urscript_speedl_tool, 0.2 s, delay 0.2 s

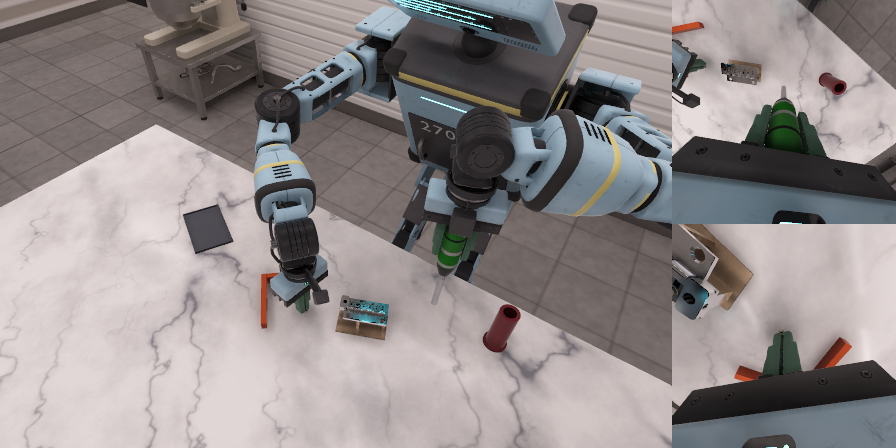R -65 771 516, 0 100 0, -71 0 -71, 2. L 192 520 459, 0 100 1, 96 0 -27, 35. Base. Camera 798, 1 71 70, 100 -1 0

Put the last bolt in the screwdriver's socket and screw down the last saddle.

speedl(in_tool([-0.009, -0.065, -0.047, -0.11, 0.79, 0.14]), a=5) # right
rq_move(255) # right
speedl(in_tool([0.000, 0.000, 0.000, 0.00, 0.00, 0.00]), a=5) # left
rq_move(255) # left
set_base([0.000, 0.000, 0.00])
